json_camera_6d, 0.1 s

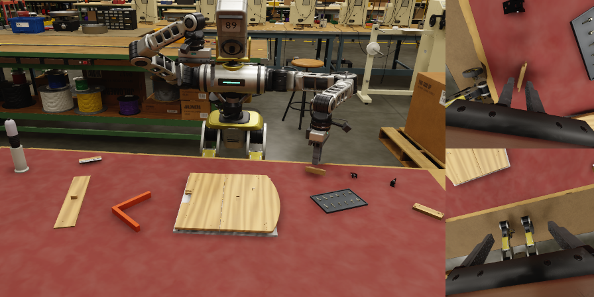R -98 -241 1316, 0 91 42, -99 -5 10, 110. L 335 39 1287, 0 91 42, -46 37 -80, 24. Base. Camera 628, 0 -91 -42
{"right": {"position": [-0.098, -0.241, 1.316], "rotation": [-0.108, 0.417, -0.902, -0.994, -0.049, 0.096], "gripper": 0.110}, "left": {"position": [0.335, 0.039, 1.287], "rotation": [0.887, 0.197, -0.418, -0.462, 0.373, -0.805], "gripper": 0.024}, "base": [0.000, 0.000, 0.000]}

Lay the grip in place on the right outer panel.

{"right": {"position": [-0.098, -0.241, 1.316], "rotation": [-0.108, 0.417, -0.902, -0.994, -0.049, 0.096], "gripper": 0.110}, "left": {"position": [0.334, 0.046, 1.288], "rotation": [0.887, 0.197, -0.418, -0.462, 0.373, -0.805], "gripper": 0.024}, "base": [0.000, 0.000, 0.000]}
